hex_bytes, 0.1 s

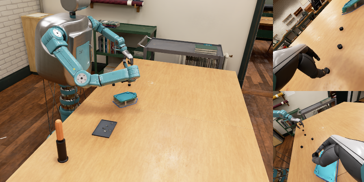R -56 629 1383, -67 57 48, 71 30 64, 7, tips 16 32 124, 16 63 125, 7 45 63. L -40 722 1878, -1 100 -5, -86 2 50, 25, tips 15 -19 124, 15 -74 125, 7 -44 74. Base. Camera 783, 2 45 89, 100 -4 0

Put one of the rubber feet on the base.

7E67F57F785675476AFFF8008008008008008008008008007D981380B8037BD7FABF0800800800800800800800800800800800800
